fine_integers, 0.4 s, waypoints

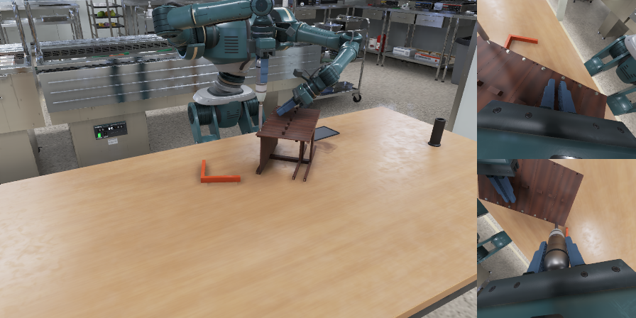R 506 -145 336, 0 1 -100, 97 -23 0, 34. L 407 -1 170, -38 -67 -63, -87 50 -1, 9. Base. Camera 1476 -726 621, -79 41 -45, 46 89 0
50576,-14523,33641,-24600,-19433,-165,3423,40684,-110,17046,11573,-20105,5578,912,0,0,0

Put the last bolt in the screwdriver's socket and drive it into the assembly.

50581,-14536,33505,-24604,-19437,-145,0,40594,-57,16681,11603,-20144,5502,956,-10,20,2
